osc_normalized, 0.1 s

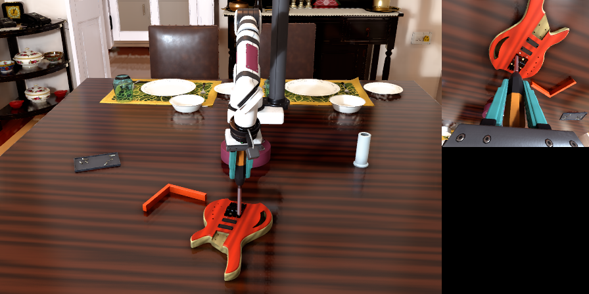R 402 -13 913, -33 -7 -94, 17 -99 1, 28. Camera 1430 4 1467, -90 -6 -42, -6 100 -1

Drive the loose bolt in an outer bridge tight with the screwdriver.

[0.000, 0.000, -0.006, 0.000, 0.000, 0.000, 0.57]
